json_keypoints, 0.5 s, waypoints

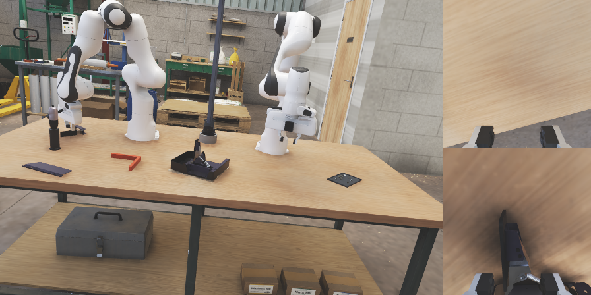R 147 -710 44, -2 2 -100, -67 -74 0, 42. L 500 338 191, 0 0 -100, 35 94 0, 42. Camera 1781 46 527, -95 2 -30, -1 99 10
{"right": {"points": [150.0, -712.6, 164.4, 168.0, -687.2, 44.4, 126.1, -733.2, 44.5]}, "left": {"points": [499.8, 337.5, 311.1, 511.1, 367.0, 191.2, 489.7, 308.8, 190.9]}}

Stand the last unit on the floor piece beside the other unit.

{"right": {"points": [148.1, -711.6, 136.3, 166.3, -686.5, 16.3, 124.5, -732.5, 16.4]}, "left": {"points": [499.8, 337.6, 311.2, 511.0, 367.0, 191.3, 489.6, 308.8, 191.1]}}
